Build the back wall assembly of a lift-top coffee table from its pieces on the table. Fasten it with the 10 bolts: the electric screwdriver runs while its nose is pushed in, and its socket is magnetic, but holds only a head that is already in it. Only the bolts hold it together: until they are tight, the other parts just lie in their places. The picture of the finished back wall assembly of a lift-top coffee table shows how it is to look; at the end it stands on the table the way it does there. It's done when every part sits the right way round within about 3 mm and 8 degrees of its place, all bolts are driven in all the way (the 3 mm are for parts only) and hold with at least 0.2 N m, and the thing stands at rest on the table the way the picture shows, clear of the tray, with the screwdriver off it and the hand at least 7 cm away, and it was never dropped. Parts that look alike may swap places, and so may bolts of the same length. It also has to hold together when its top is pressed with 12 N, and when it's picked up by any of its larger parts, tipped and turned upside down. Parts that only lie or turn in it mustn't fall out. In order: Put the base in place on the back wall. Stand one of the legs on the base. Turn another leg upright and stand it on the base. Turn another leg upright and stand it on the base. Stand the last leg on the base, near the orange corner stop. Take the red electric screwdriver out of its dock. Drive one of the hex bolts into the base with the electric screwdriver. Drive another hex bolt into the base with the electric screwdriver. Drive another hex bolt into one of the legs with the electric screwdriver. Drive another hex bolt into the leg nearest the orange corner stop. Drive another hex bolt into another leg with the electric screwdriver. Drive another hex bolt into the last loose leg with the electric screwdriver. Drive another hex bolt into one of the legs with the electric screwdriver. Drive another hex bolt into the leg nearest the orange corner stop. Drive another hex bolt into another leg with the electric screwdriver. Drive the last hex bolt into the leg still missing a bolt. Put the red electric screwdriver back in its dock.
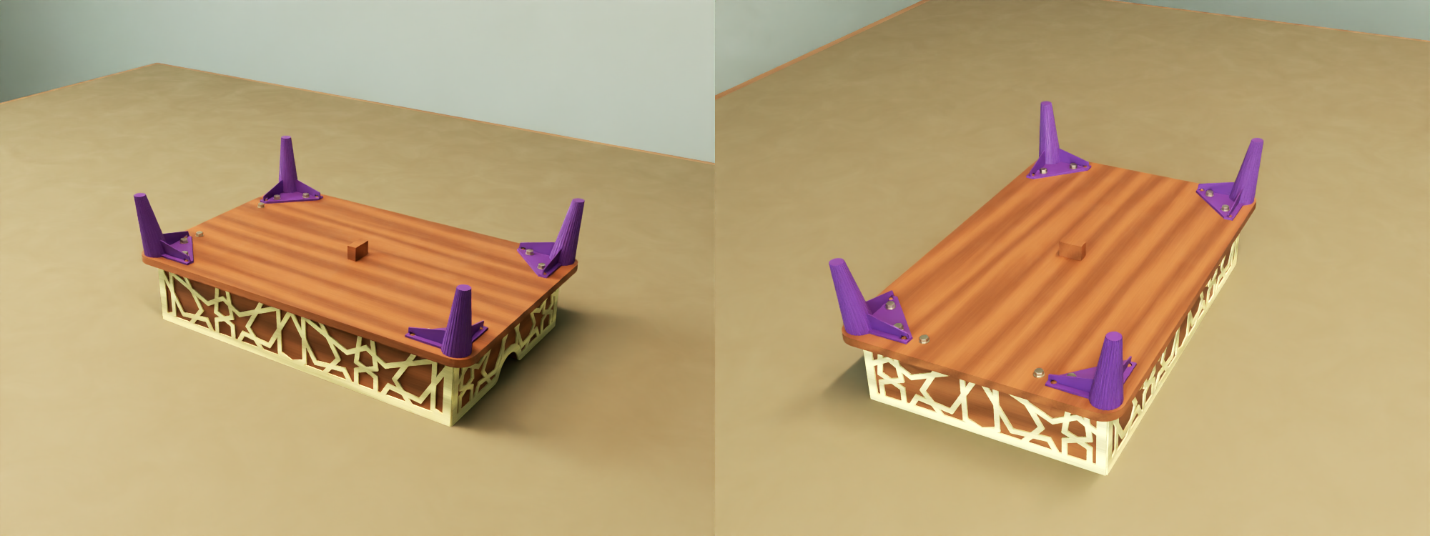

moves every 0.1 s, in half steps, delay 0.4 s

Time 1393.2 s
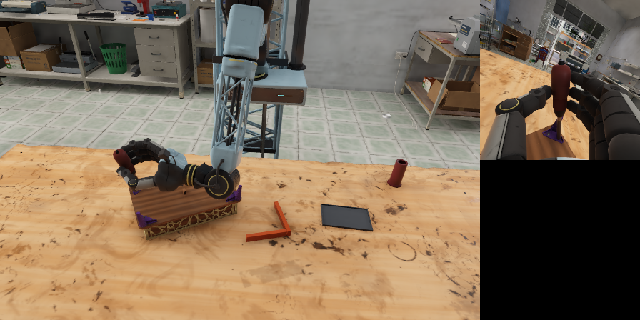C534 R423628439403499525524463590029t500474675i530526678m500526678r470524677e507524468

R498480492
R498480492
R497486495
hold
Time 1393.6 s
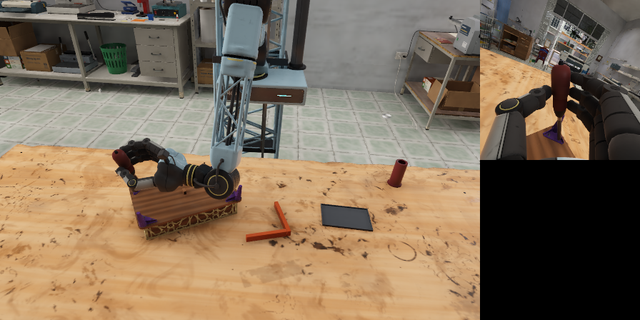C534 R423627438403499525524461589029t500474675i530526678m500526678r470524677e506523468

hold
hold
hold
hold
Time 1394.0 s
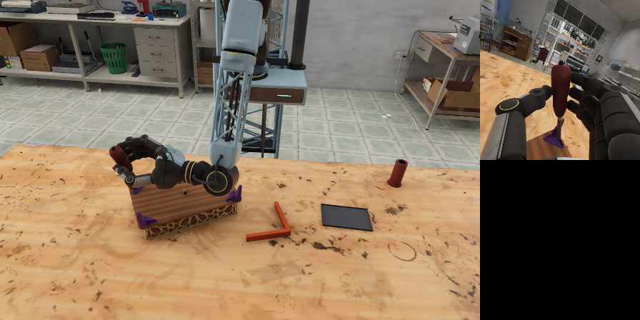C534 R422623436403499525523462589029t500474675i530526678m500526678r470524677e506521469

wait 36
Rt500518493
hold
hold
hold
hold
hold
hold
hold
hold
hold
hold
hold
hold
hold
hold
hold
hold
hold
hold
hold
hold
hold
hold
hold
hold
hold
hold
Rt500519493
Rr500492498
hold
hold
hold
Rr500491497
hold
hold
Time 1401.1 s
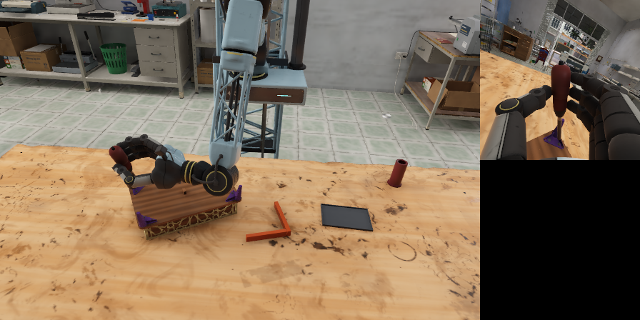C534 R422623436403499525523462589029t500474675i530526678m500526678r470524677e506521469

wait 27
R502494499
R506486499
R521474505496506497500
R536464513490516494500
R558458524484526490500
R576460533479536491500
R589464541479540491500
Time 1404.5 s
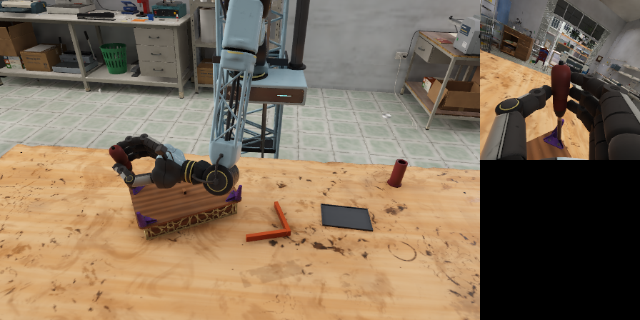C534 R423622436403499525523462589029t500474675i530526678m500526678r470524677e506520470

R597470546479542491500
R601476546481544490500e503470523
R603482545482544491500
R602488544485544492500
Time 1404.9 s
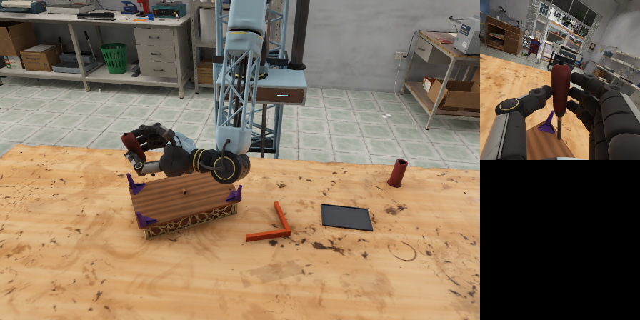C534 R434615441408507540536469588029t500474675i530526678m500526678r470524677e508512475

R603488541487542493500
R605490537488542495500
R607492536491542496500
R606494535492542497500
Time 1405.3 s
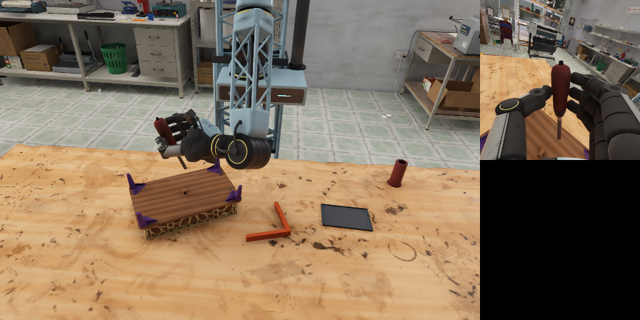C534 R454610450424520562558478579029t500474675i530526678m500526678r470524677e510506480

R606494535494540497500
R607494532494540497500
R610494533495540496500
R609496531496540497500
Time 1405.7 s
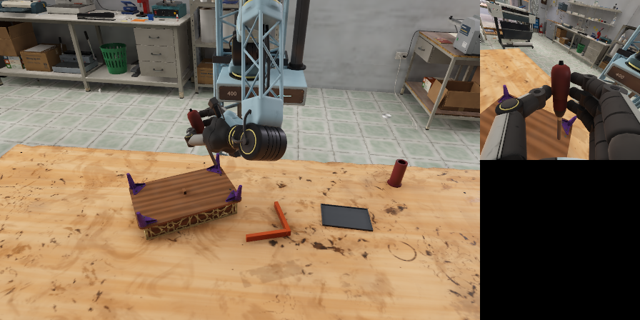C534 R476608459444529578576482562029t500474675i530526678m500526678r470524677e513502482

R611496530499540498500
R610494528499540498500
R609494527501540497500e518492509
R610496524502540499500i500491497
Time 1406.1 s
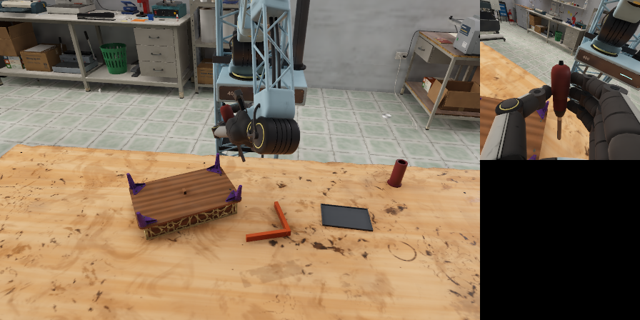C534 R498607466467534588590482541029t500474675i530526678m500526678r470524677e515500484

R610498521504538498500
R609496518504538498500
R609496515505538497500
R611496514506538499500
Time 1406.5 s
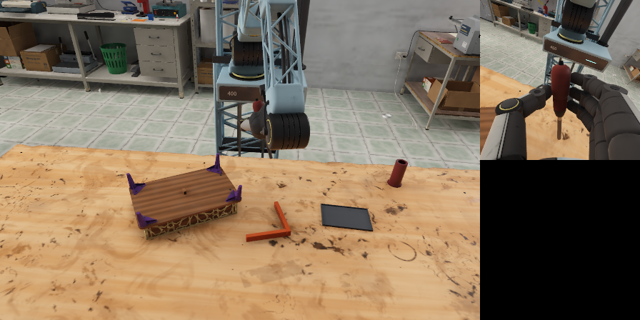C534 R521607472491535593597482516029t500474675i530526678m500526678r470524677e519498486

R613496513508538498500e521496505
R612496511508538498500
R611498510509538500500
R610498508511538499500
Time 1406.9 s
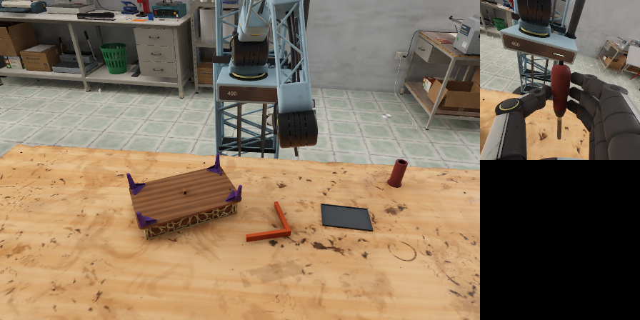C534 R544606476514533593598481491029t500474675i530526677m500526678r470524677e522497487

R610496508512538498500e518500504
R612498507514538497500
R613500504514538497500
R612502502514538497500
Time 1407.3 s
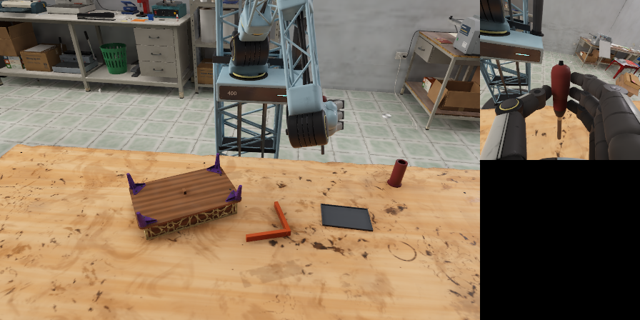C534 R567605478537527589593483467029t500474675i530526677m500526678r470524677e526497488

R614502501517540498500e522506500
R615504500519540497500
R614506499521540496500
R610508499520538494500e527518491
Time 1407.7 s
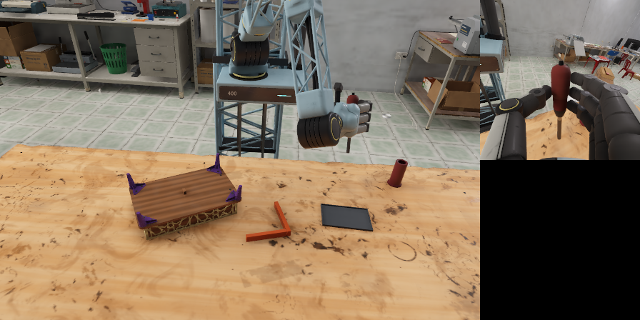C534 R590605479558519579581486444029t500474675i530526677m500526678r470524677e530498488

R607512498520538494500
R598516498519532497500
R580518498516526496500
R555518501510518497500
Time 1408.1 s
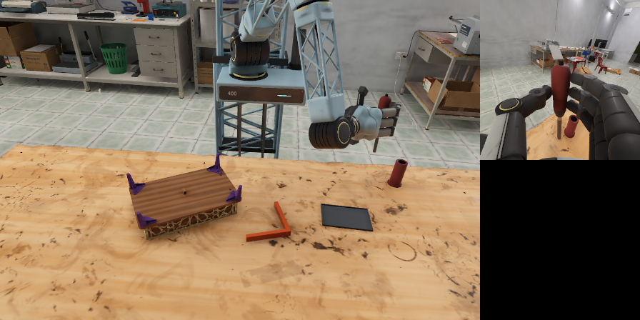C534 R614605478577508563564493423029t500474675i530526677m500526678r470524677e534500487

R533516503
R515510503502504499500
hold
R500502500
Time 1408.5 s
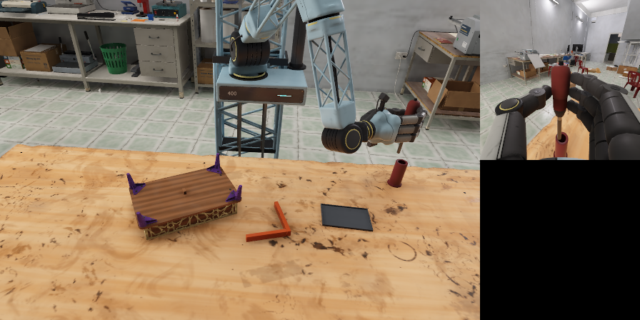C534 R634608478588499547547502412029t500474675i530526677m500526678r470524677e540505485

hold
hold
hold
hold
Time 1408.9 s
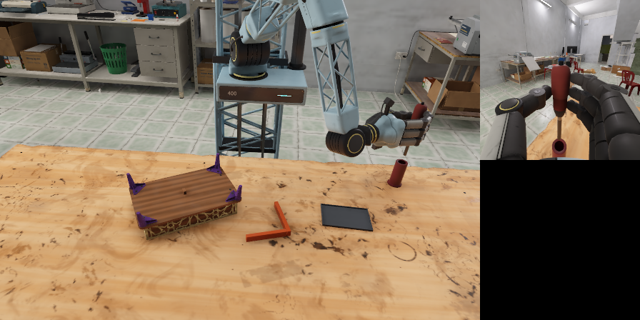C534 R639611478590497543543503410029t500474675i530526677m500526678r470524677e542508483

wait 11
Re507498505
R500504500
R500510500
R502520499501500502500
R499530498499500503500
R502544499i500491498
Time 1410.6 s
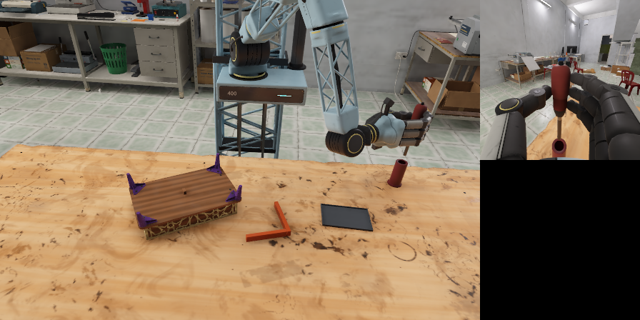C534 R638611478590497543543503410029t500474675i530526677m500526678r470524677e542508483

R500558500
R500566500
R498566501e517554468
R497562499
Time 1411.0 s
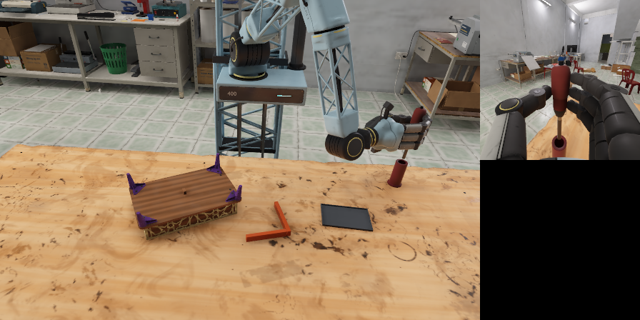C534 R639615478590498543543504410029t500474675i530526677m500526678r470524677e543510482

R498558501
R498544501
R500524500
R500514500
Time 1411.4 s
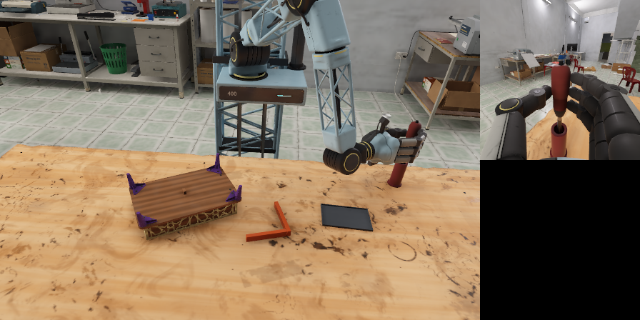C534 R639627478590498543543503410029t500474675i530526678m500526678r470524677e546521475

R500512500
R500512500
R500506500
R500502500
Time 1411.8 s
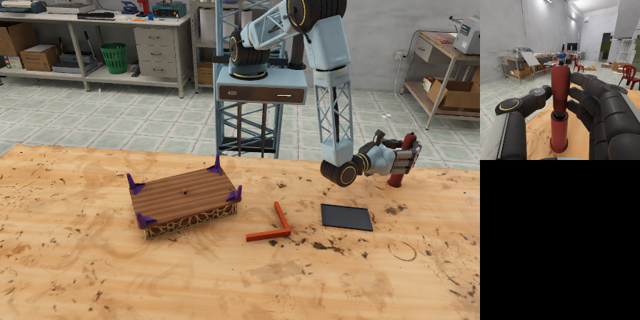C534 R639637478590498543543503410029t500474675i530526678m500526678r470524677e547528471

Rt500516494i500493498m500491497r500493498
R500502500t500506498i500497499m500497499r500497499
Rt500499500i500501500m500501500r500501500
hold
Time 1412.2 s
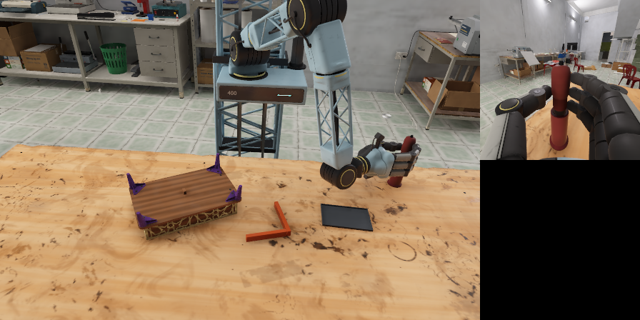C534 R639639478590498543543503410029t500474675i530526678m500526678r470524677e548530470

Ri500501500m500501500r500501500
Rt500499500i500501500m500501500r500501500
Rt500498500i500503500m500503500r500503500
Rt500493500i500506500m500506500r500507500
Rt500488500i500509500m500509500r500510501
Rt500487500i500511500m500511500r500512501
Rt500488500i500511500m500511500r500512501
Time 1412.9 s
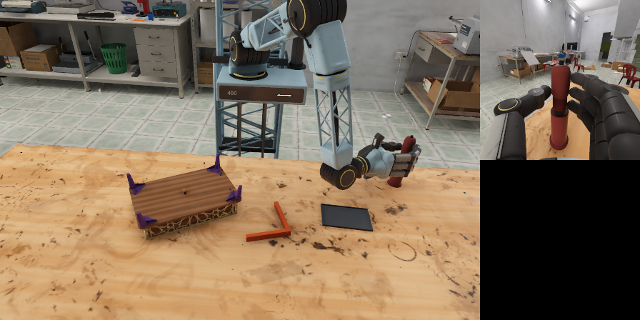C534 R639639478590498543543503410034t500471676i530528678m500528678r470526677e548531470

Rm500507500
hold
hold
hold
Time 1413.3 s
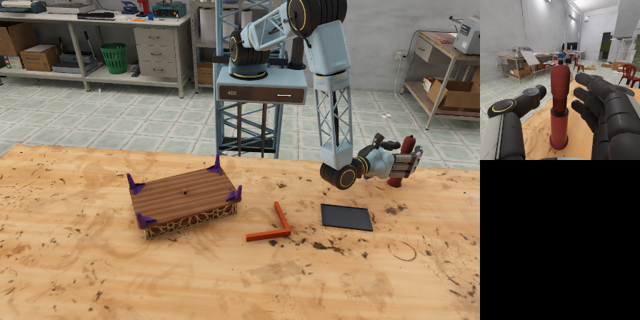C534 R639640478590498543543503410055t500460676i530538678m500538678r470537678e548531470

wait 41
R495498498
R486498494e497498504
R472496485
R456494480
R448492478
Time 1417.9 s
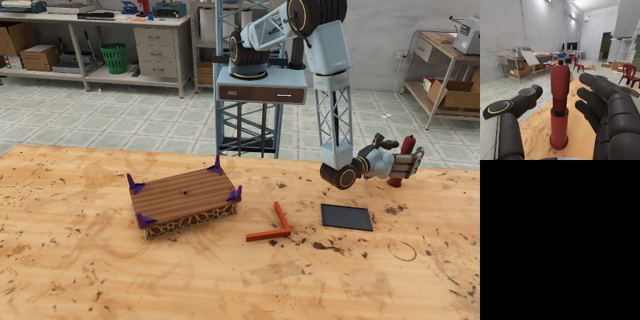C534 R639640478590498543543503410065t500455676i530543678m500543678r470543678e548531470

R456496480
R473494487
R486488494
R487476498e497478508
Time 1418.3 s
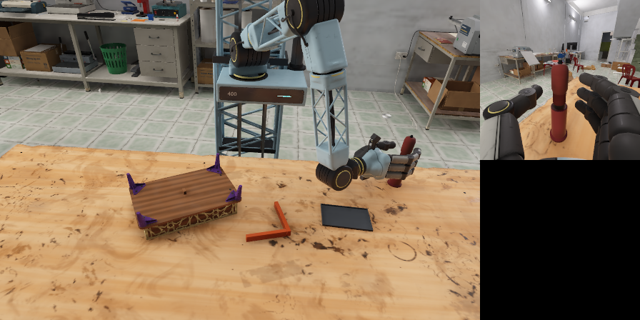C534 R634639475591499542542503410065t500455676i530543678m500543678r470543678e545530470

R479464495500504500500
R463452490500508500500
R437446483500512500500
R415448477500516500500e441446522
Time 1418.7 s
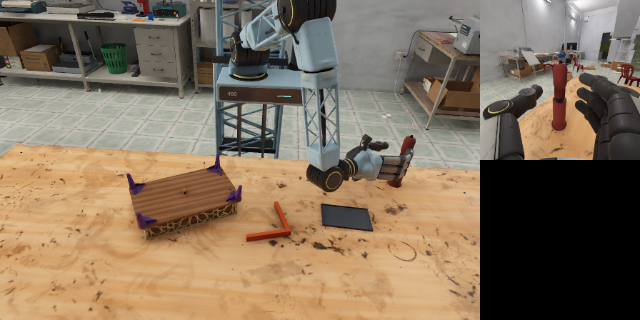C534 R627637472591498543543503410065t500455676i530543678m500543678r470543678e541528470

R403454474502520499500
R399462472502520499500
R397468472499520498500e439464516
R395472472499520498500
